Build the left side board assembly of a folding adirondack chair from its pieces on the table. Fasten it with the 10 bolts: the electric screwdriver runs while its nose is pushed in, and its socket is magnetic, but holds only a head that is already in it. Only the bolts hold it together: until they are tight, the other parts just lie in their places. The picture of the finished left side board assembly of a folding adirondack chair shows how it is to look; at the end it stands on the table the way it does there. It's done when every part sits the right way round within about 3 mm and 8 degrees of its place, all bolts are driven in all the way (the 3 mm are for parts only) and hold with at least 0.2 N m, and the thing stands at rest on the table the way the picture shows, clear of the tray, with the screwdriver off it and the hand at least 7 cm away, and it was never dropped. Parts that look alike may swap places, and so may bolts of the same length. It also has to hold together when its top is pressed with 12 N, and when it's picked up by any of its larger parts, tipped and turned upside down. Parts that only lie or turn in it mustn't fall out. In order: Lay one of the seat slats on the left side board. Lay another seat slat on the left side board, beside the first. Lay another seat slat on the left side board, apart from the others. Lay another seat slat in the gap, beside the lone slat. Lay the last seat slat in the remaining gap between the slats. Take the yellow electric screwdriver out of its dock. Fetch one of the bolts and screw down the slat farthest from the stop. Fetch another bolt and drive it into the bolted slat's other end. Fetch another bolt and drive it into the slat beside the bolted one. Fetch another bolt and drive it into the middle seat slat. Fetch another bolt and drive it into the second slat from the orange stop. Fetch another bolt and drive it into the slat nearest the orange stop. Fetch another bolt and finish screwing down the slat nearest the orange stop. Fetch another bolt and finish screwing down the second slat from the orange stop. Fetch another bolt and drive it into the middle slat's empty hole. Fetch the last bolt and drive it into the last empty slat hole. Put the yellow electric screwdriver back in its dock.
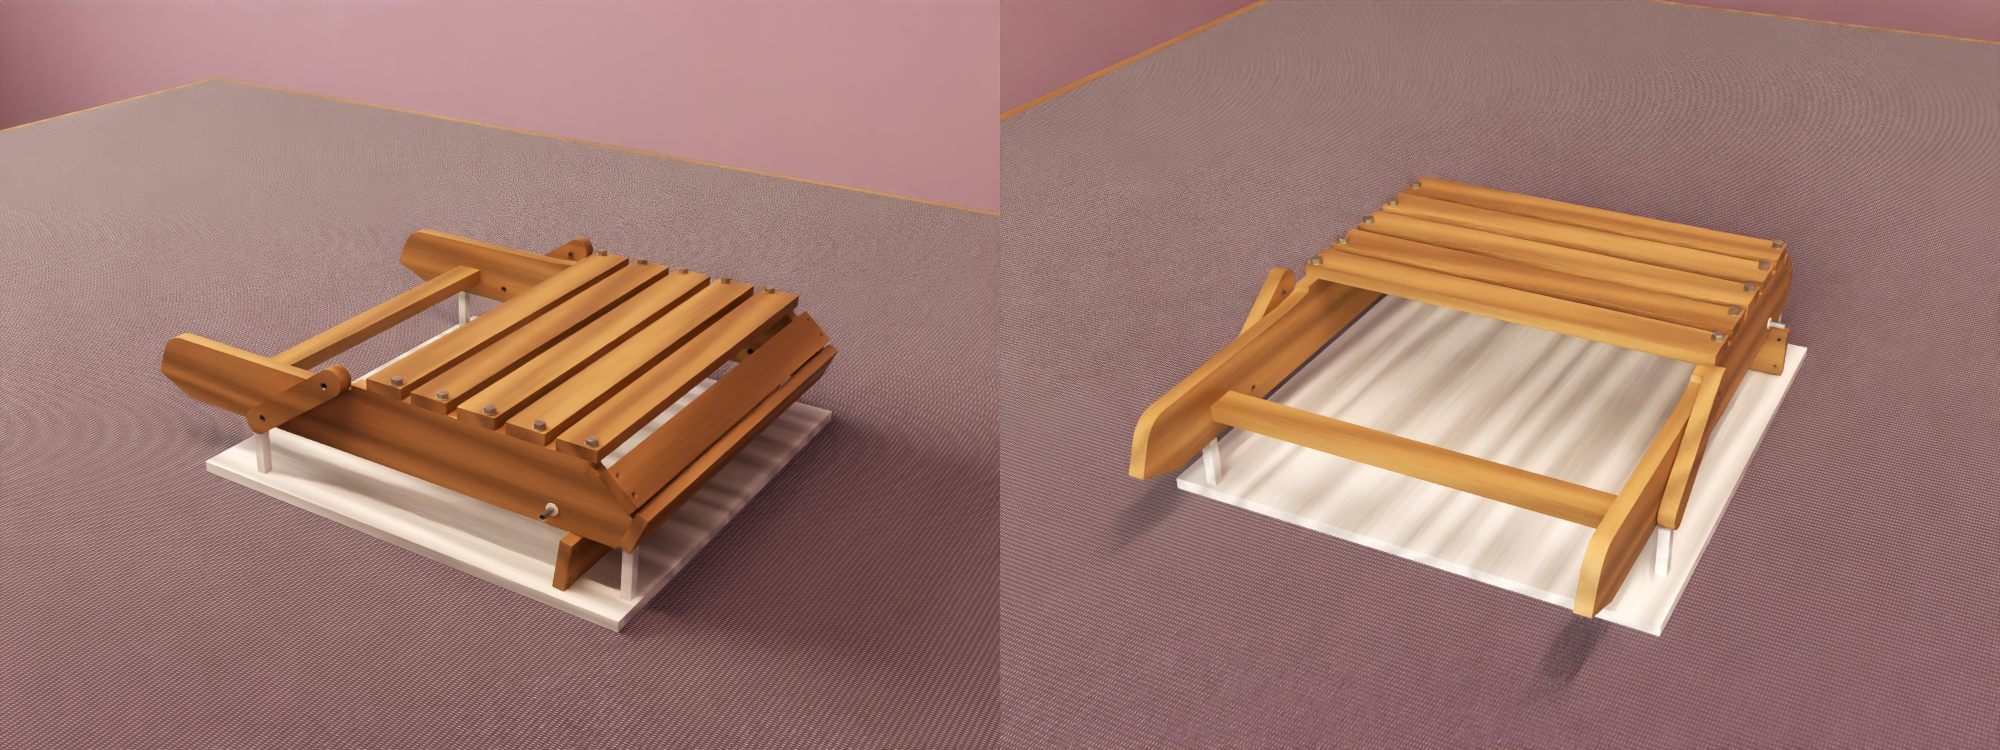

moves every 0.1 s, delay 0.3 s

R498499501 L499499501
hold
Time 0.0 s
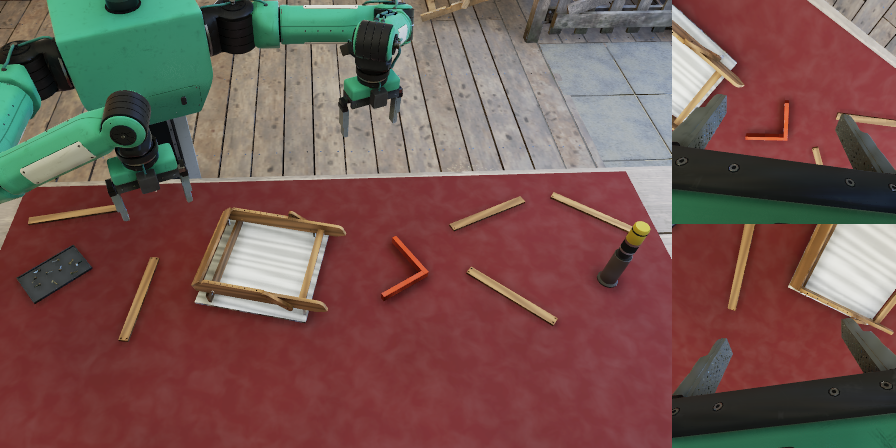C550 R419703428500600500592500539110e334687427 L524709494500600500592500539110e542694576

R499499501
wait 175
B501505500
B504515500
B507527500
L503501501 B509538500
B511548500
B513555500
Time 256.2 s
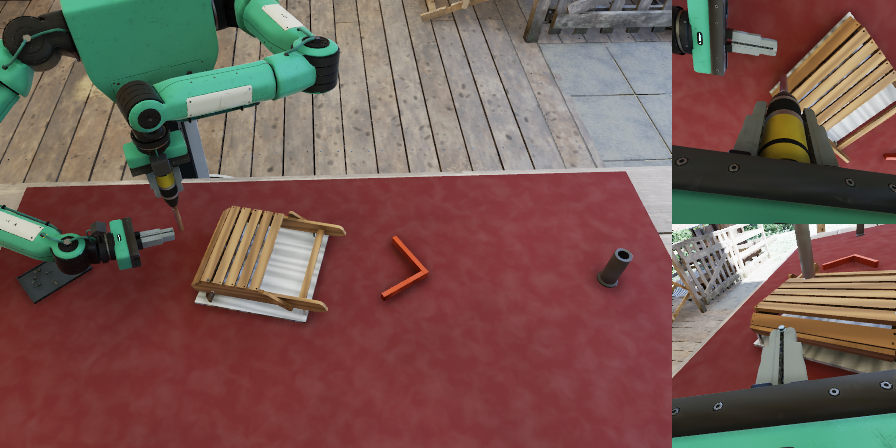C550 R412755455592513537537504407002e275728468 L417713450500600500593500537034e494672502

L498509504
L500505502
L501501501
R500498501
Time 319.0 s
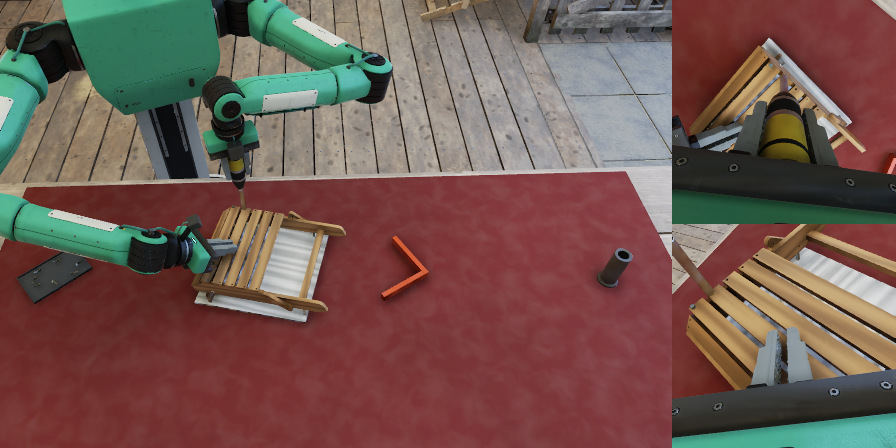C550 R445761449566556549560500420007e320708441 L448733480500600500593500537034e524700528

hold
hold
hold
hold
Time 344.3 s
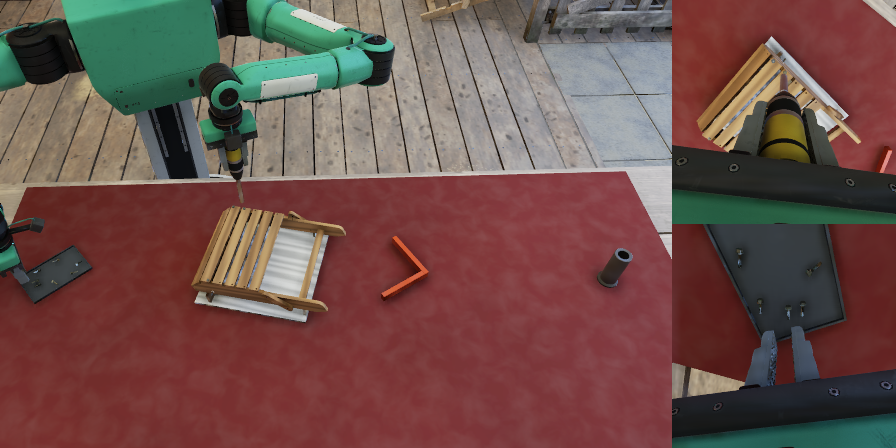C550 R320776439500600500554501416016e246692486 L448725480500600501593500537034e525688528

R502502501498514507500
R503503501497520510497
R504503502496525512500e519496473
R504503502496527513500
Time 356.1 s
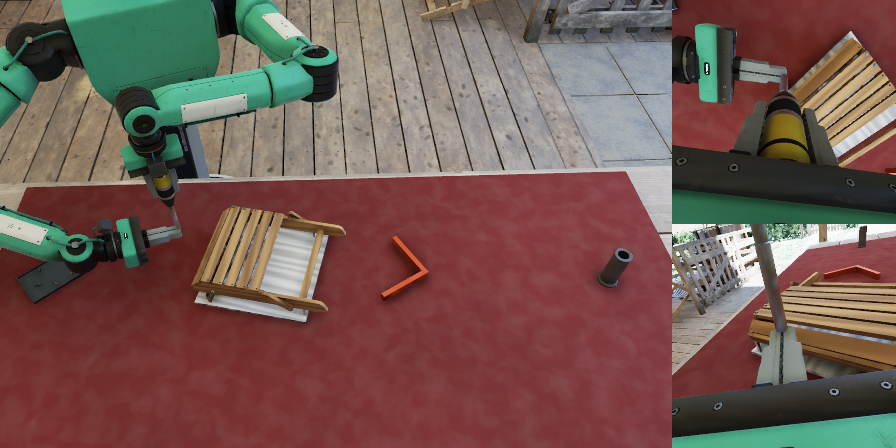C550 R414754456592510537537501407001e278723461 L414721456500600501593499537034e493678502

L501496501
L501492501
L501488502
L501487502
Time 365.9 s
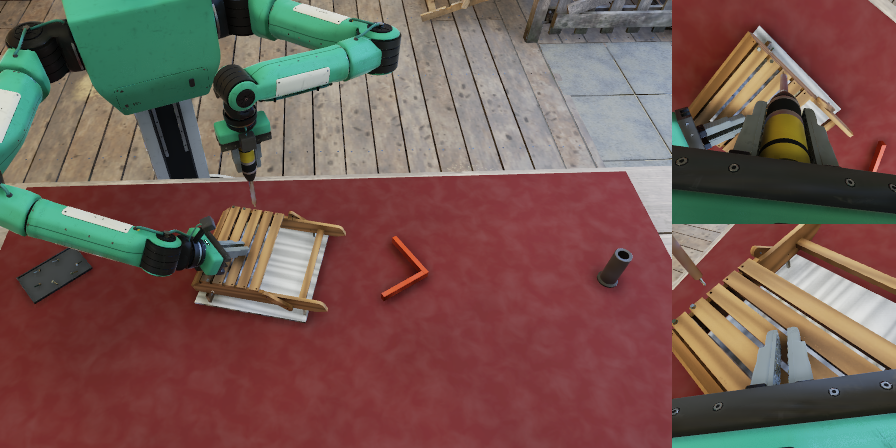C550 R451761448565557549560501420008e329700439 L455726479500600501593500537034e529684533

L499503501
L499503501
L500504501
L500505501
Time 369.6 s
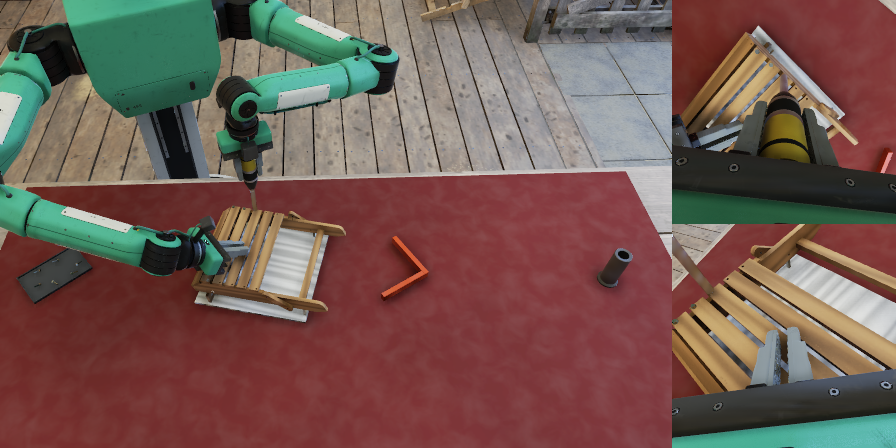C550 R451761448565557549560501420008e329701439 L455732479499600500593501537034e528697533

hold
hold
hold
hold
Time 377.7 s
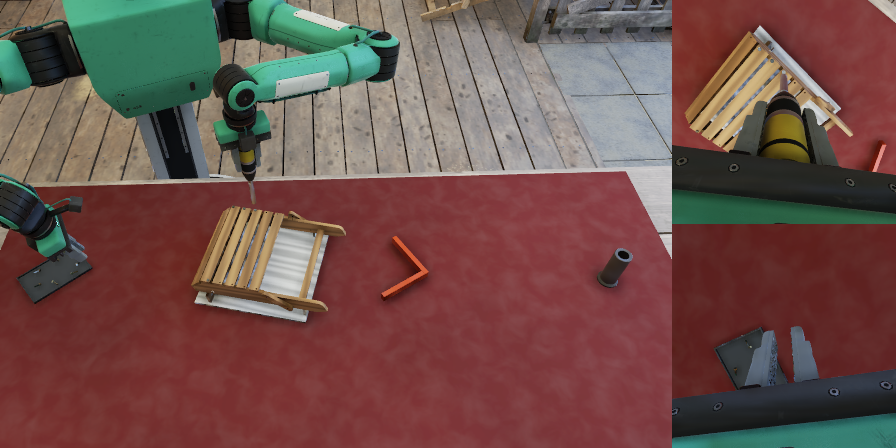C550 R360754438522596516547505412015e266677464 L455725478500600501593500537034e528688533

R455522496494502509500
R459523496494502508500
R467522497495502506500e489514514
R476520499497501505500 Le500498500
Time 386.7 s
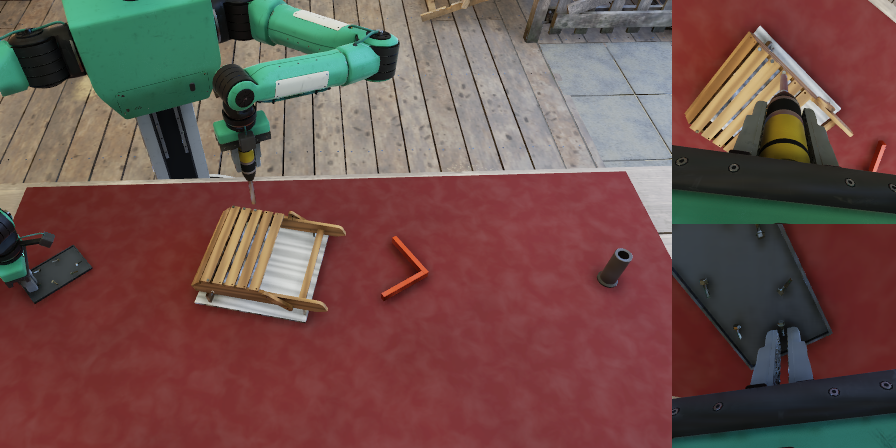C550 R325782436500600501541500409008e251691479 L455725478500600501593500537034e528688533

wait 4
R500501501500500500503
R500501501500500500503
R500501502500500500503
R502501502500500500503
R504500503500500500503
R505500503500499500503
R504500503500499500496
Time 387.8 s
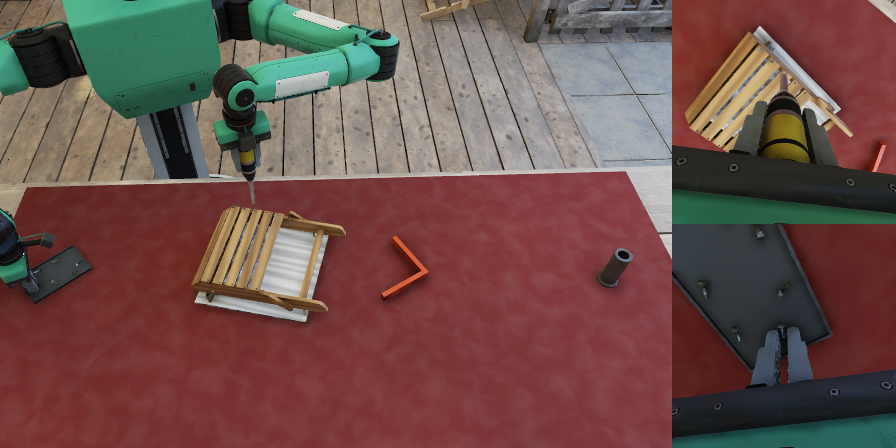C550 R325782436500600500540500409008e251691479 L455725479500600501593500537034e528688533

hold
R501500502501500500495
hold
R500500502500500500500
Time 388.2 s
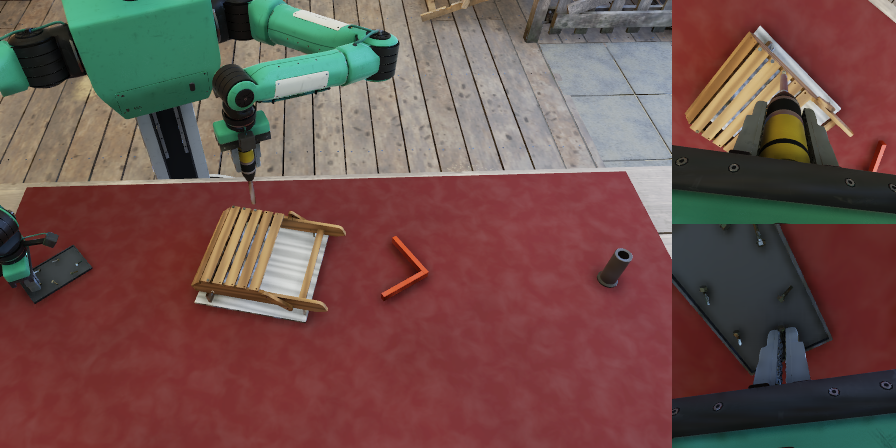C550 R326782436500600500541500409004e251691478 L455725478500600501593500537034e528688533

hold
hold
hold
hold
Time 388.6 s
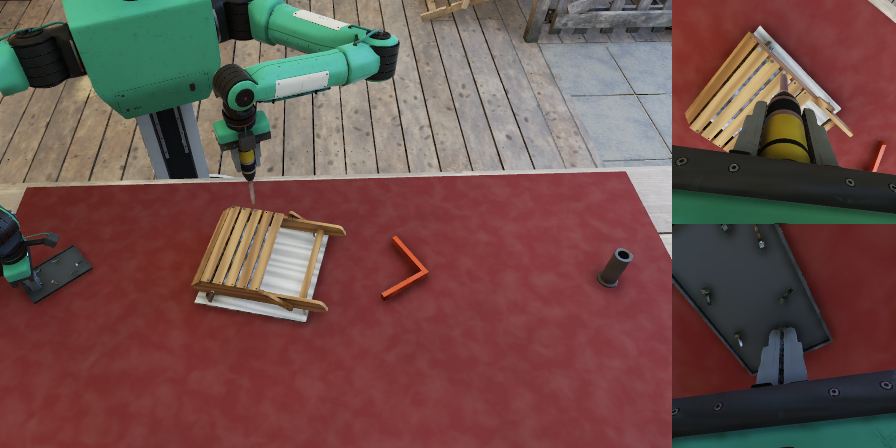C550 R327782436500600501541501409002e252691478 L455725479500600501593500537034e528688533

hold
R500500501
R500499501
R500495501
R502490501500500499500
R508485502501500497500
R517482504503500493500
R528482507505500488500
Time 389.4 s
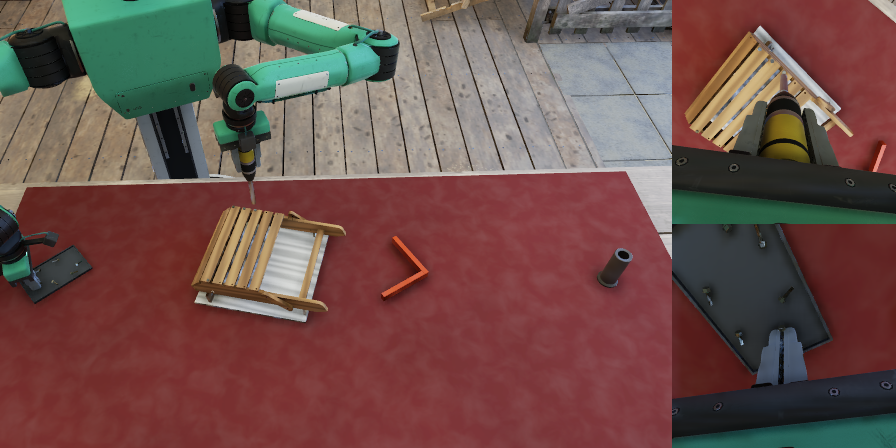C550 R327781436500600501541501409002e251691478 L455725478500600501593500537034e528688533

R538484510507501483500
R547486511509501479500
R553487512510501476500 L500496501
R554488514510501475500e510500487 L500491501
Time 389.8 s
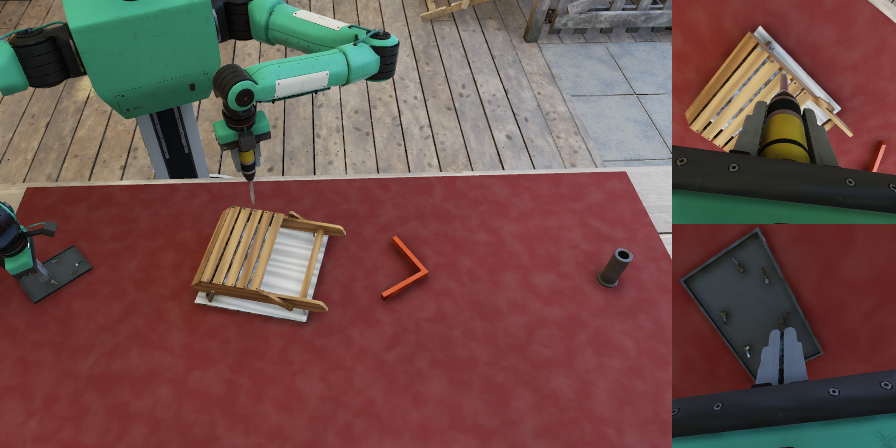C550 R336774438514599506541500409002e251691479 L455725479500600501593500537034e528688533

R554488515510501474500 L497486500
R553487515510501474500 L492482497e494481493
R552486514510501475500 L485481493e488476488
R552485512510501475500 L476482488
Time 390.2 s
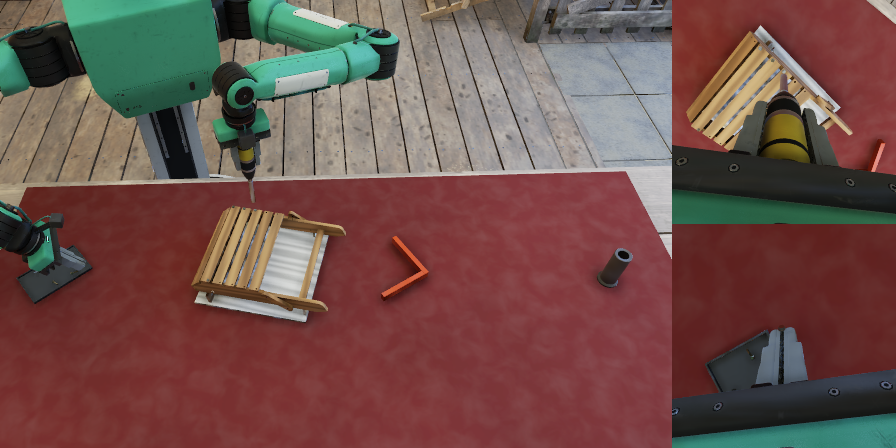C550 R359768444547586520539500408002e254691474 L455722478500600501593500537034e528687532

R552485511511501474500 L469486484
R553483511511501474500e522526482 L464489481499499500500
R551485512510501475500 L460493480
R548486512509501477500 L458494480
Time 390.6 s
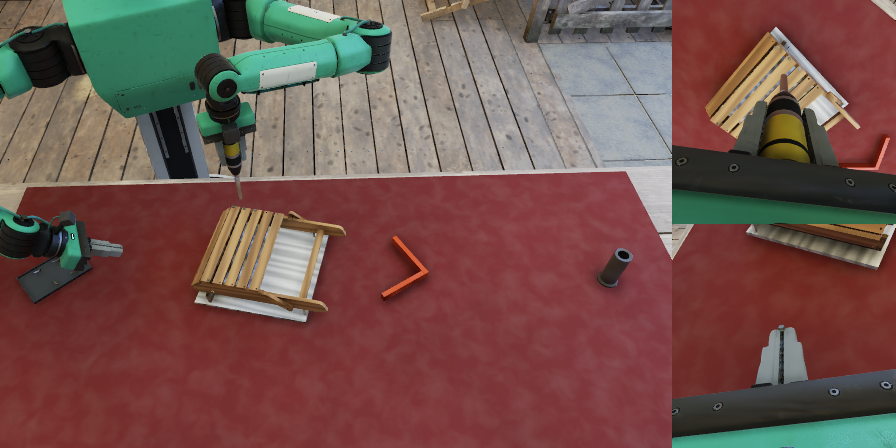C550 R385762449578554532538500408002e262698466 L445715473500600501593500537034e520678523

R543488512508501480500 L459495480e464493472
R535490510506501485500 L461496481
R526493509504500490500 L466498483
R517496506502500495500 L475503487
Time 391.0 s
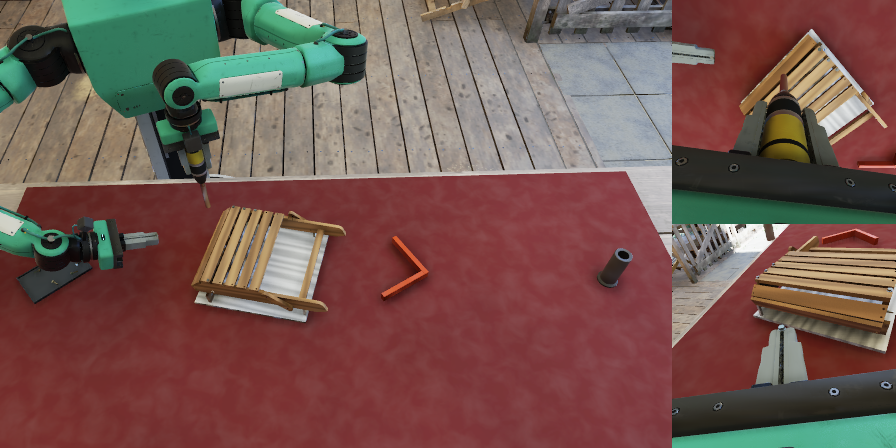C550 R403757453590524537538500407002e270709461 L429713464500600501592500538034e509675513

R510498504 L484507492
L493509497
L498508500
R500499502 L500505501
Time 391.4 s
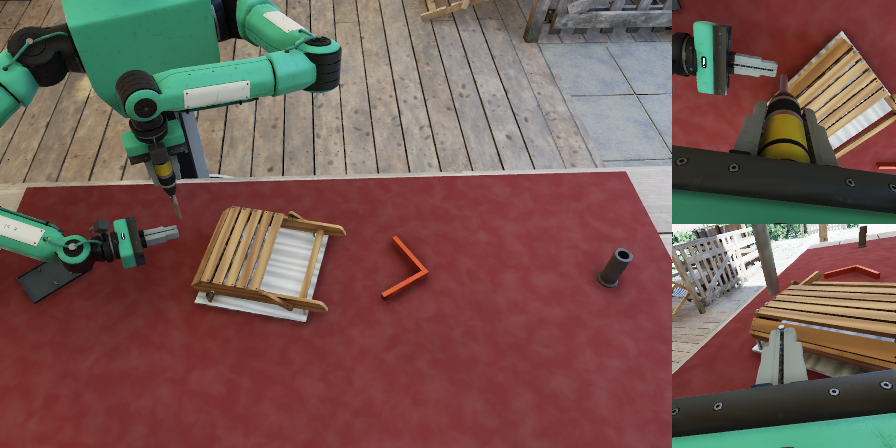C550 R413754456592510537537501407002e277720459 L415714457500600500592500538034e495673504

L500503501
hold
hold
hold
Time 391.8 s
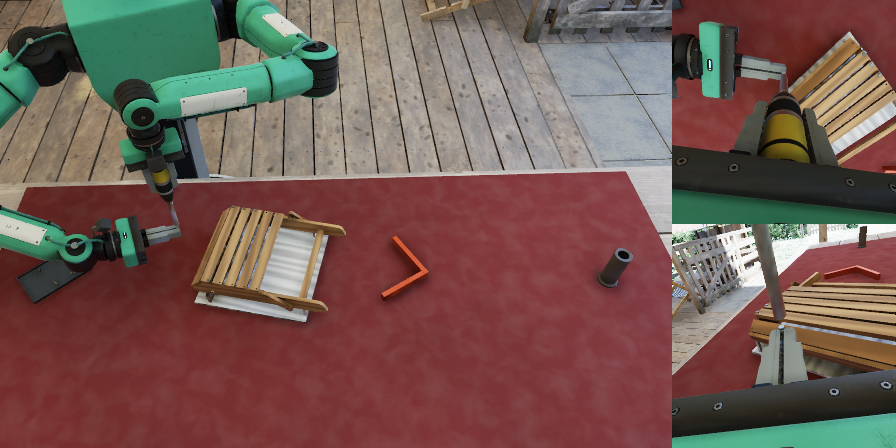C550 R414754456592511537537501407002e278720459 L414718456500600500592500538034e493676502

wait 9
L500500502
L500503503
L500504503
L500502502
L501502501
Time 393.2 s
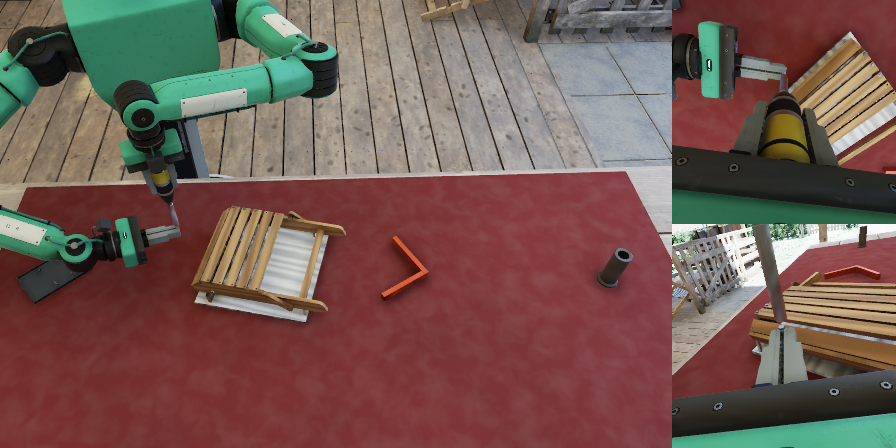C550 R414754456592511537537501407002e278720459 L414718456500600500592500538034e493676502

L501503501
L501503501
L501504501
L501504502
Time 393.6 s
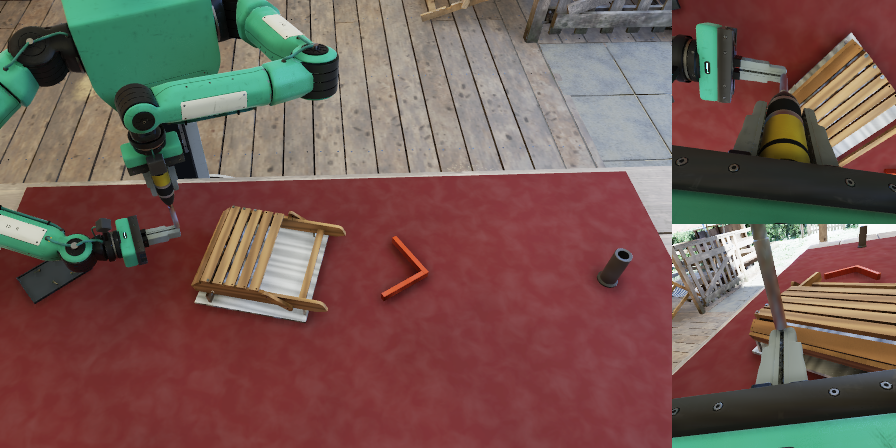C550 R414754456592511537537501407002e278720459 L413720456500600500592500538034e493677502

hold
hold
L501502502
hold
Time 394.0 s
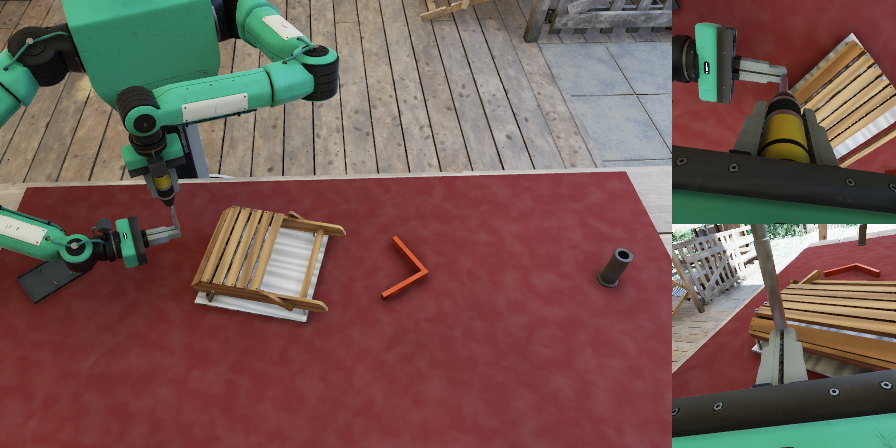C550 R414755456592511537537501407001e278720459 L413721456500600500592500538034e494678502

L500502501
L499503501
L499503501
L500503501
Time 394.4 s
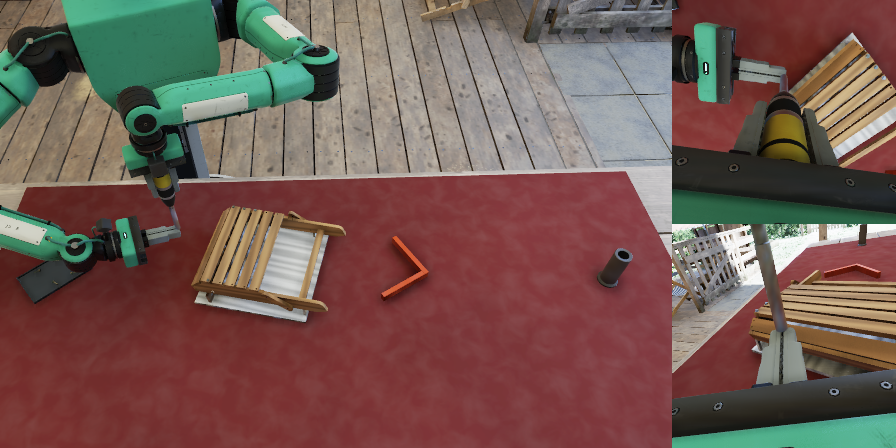C550 R414755456592511537537501407001e278720459 L414721456500600500592500538034e494678502

hold
L500499502
L500496502
L500496501
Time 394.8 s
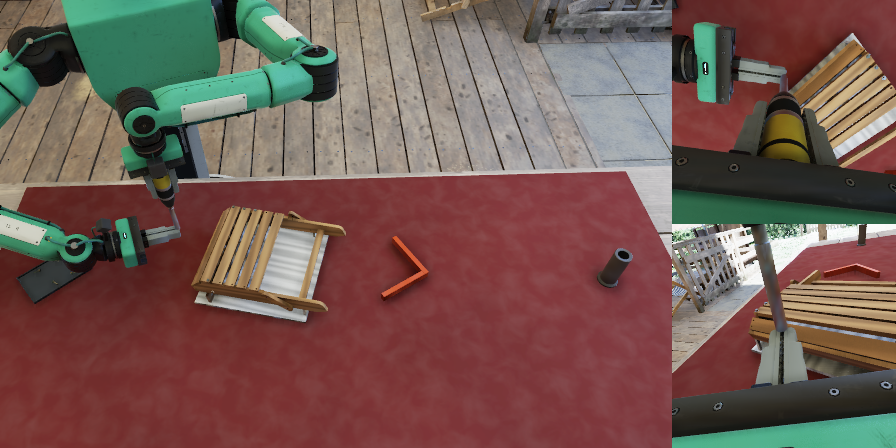C550 R414755456592511537537501407002e278720459 L413722456500600500592500538034e493678502

L500498501
hold
hold
hold
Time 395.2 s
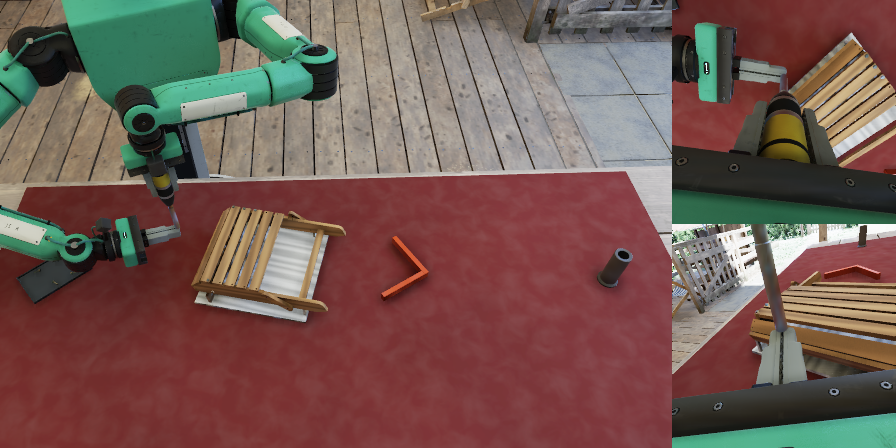C550 R414754456592511537537501407001e278720459 L413721456500600500592500538034e493677502

R501499502500500500515
hold
hold
hold
hold
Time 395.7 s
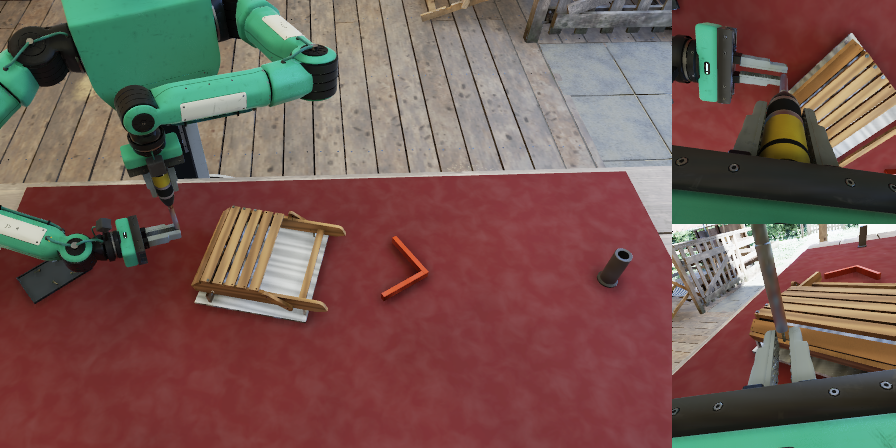C550 R414754456592511537537501407016e278720459 L413721456500600500592500538034e493677502

L501495502
L501491502
R500499501 L501488501
L501488501
L501491501
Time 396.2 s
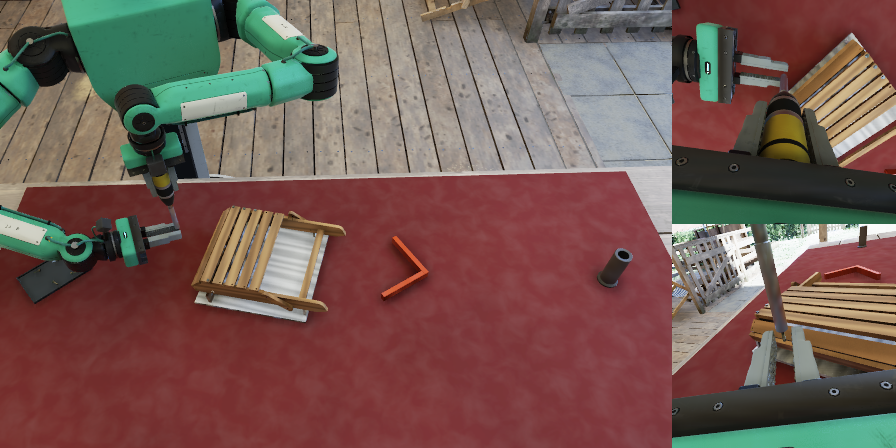C550 R414754456592511537537501407016e278720459 L413720456500600500592500538034e493677502

hold
hold
hold
hold
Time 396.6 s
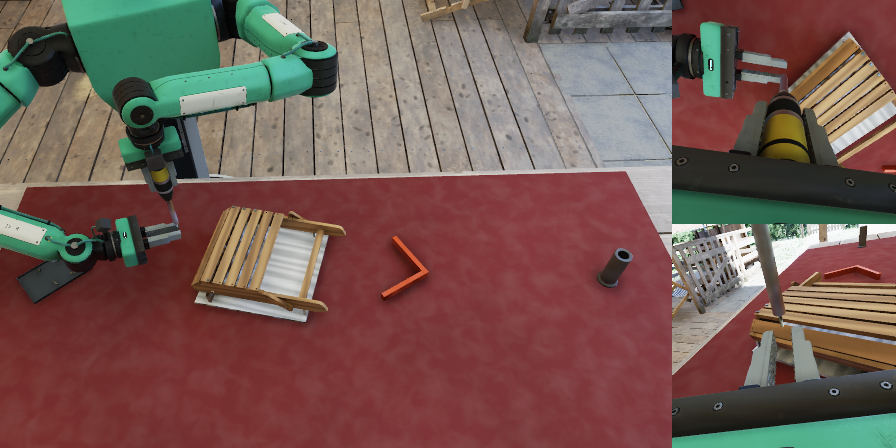C550 R414754456592511537537501407016e278720459 L414716456500600500592500538034e493675502

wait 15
L501498502
L505498504
R501499501 L510498506
R506498501499499501500 L518498510
R512497500498499503493 L527499514
R521496497496498506500e523485482 L536499517
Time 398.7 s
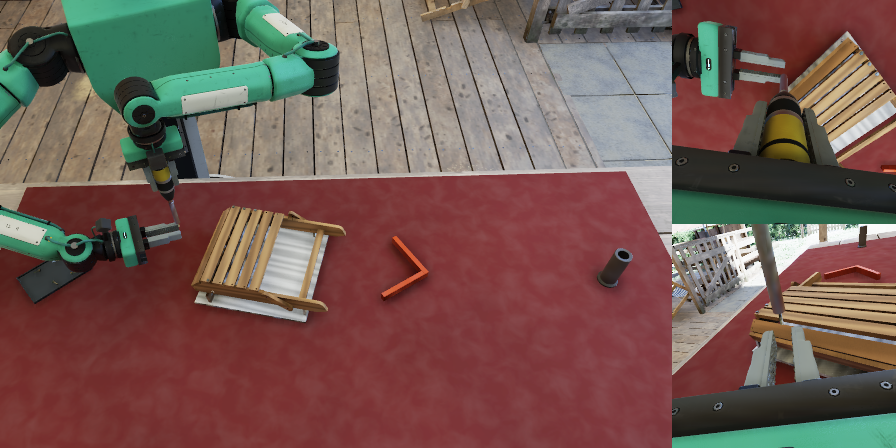C550 R414754456592511537537501407016e278720459 L415716457500600500592500538034e494675503

R531496495495496509500 L541499519
R540496492493494511500 L542500520
R545496491492493513500 L542502520e532504528
R546497491492493514500 L542503519
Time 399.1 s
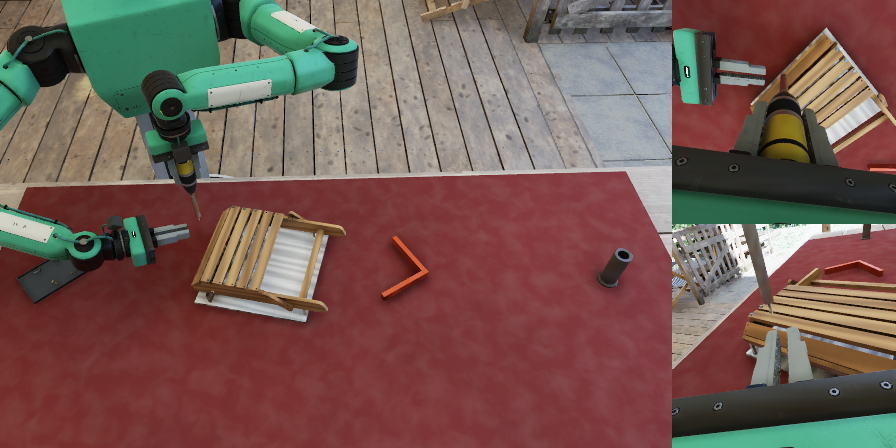C550 R423753455589520540541499409008e287714452 L430717463500600500592500538034e508677512

R545500491492493514500 L542504519
R542505492493493513500 L539506518
R539507492493493512500e563476492 L535508516
R531511493495494510500 L526508512e516506523
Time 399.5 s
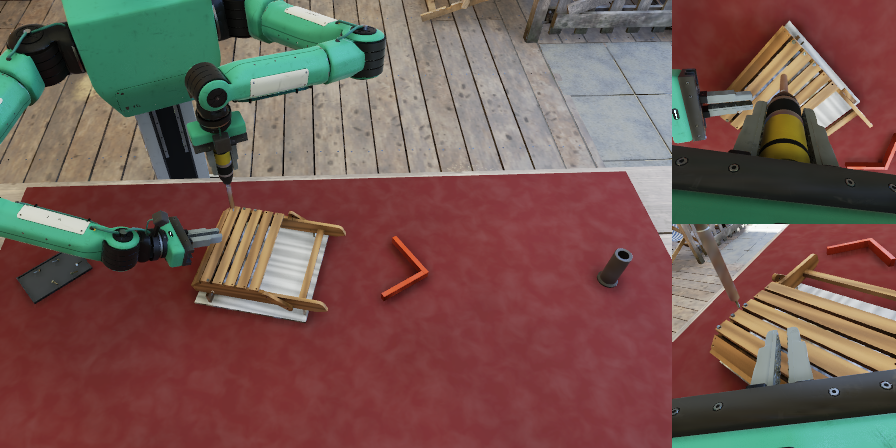C550 R443753450578542546551499414008e313700441 L449719471500600500592500538034e523680526

R522512495496496507500 L518507508
R511511498498498503500 L509505505
R503511500499499501500 L503504502
R500508501 L499501501
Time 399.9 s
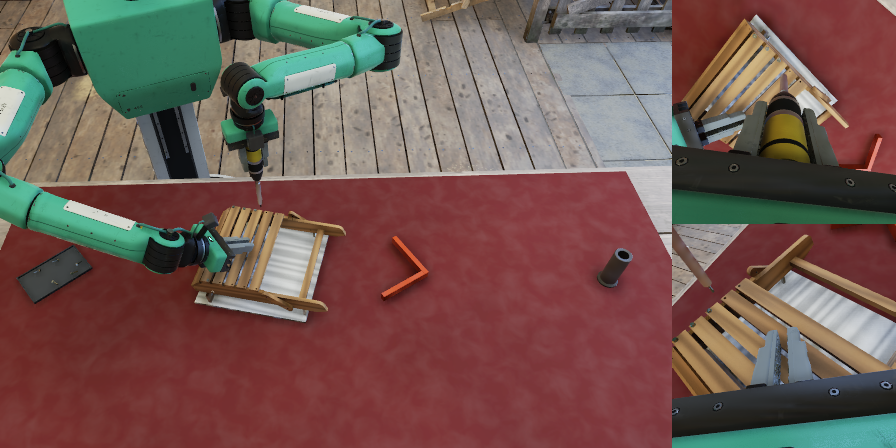C550 R456757447567556549559501419008e332693439 L461723476500600500592500538034e529682535

hold
R499501501
hold
hold
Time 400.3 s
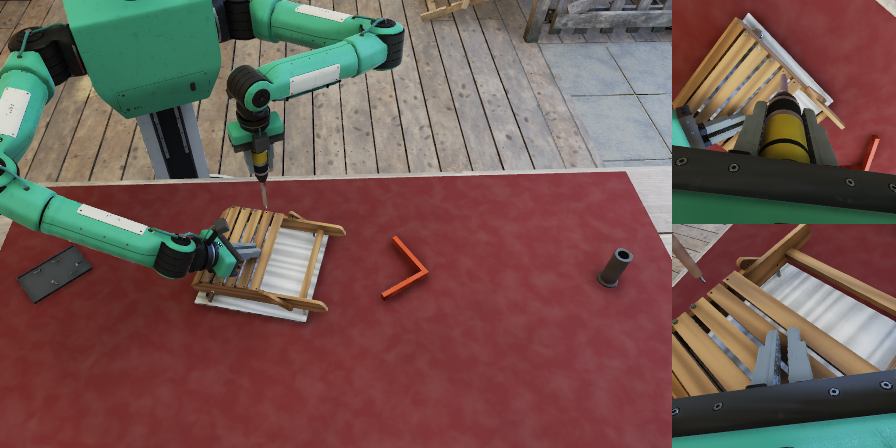C550 R458761446565557550560501420008e338695439 L462725477500600500592500538034e531683538

L499499500
hold
hold
hold
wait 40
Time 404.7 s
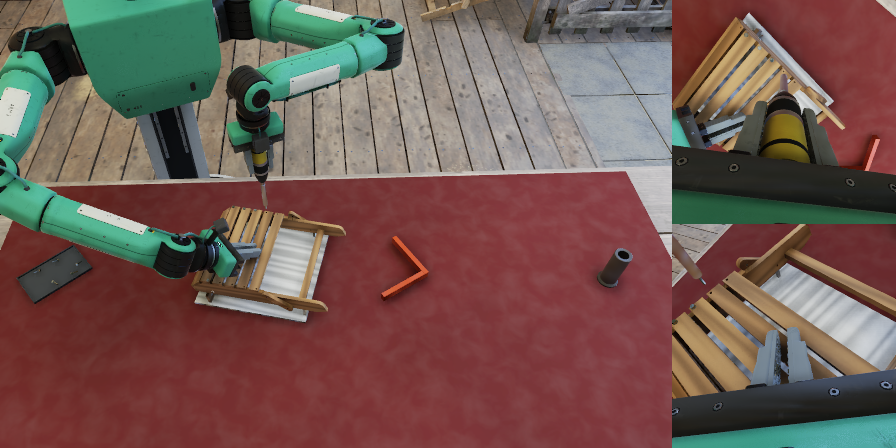C550 R459761446565557549560500420008e338695439 L462725477500600500592500538034e531684538

L499499501
L499502502
L499504502
L500504501
L500504500
L499504501
L499503501
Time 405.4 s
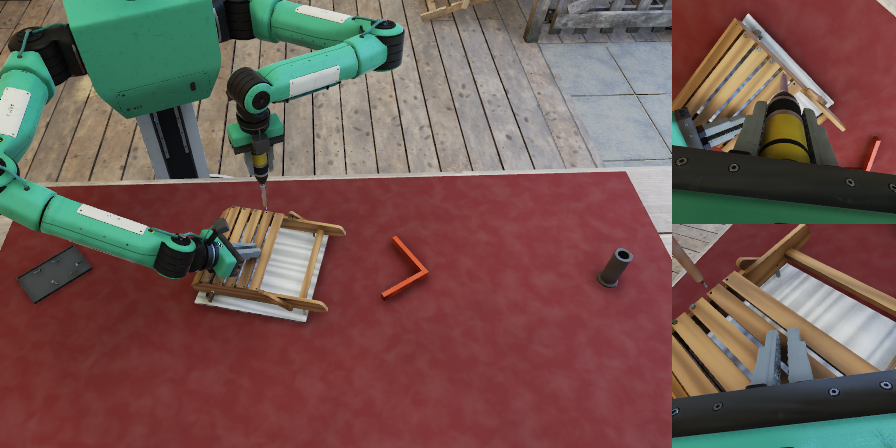C550 R458761446565557549560500420008e338695439 L462726477500600500592500538034e531684538

L499503501
L499504501
L500504501
L500503501
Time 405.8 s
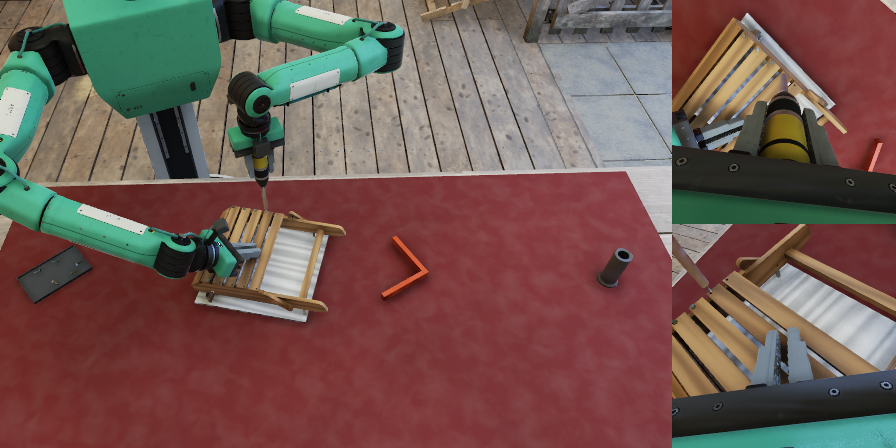C550 R458761446565557549560500420008e338695439 L462729477500600500592500538034e531686538

L500502501
L499503501
L500504501
hold
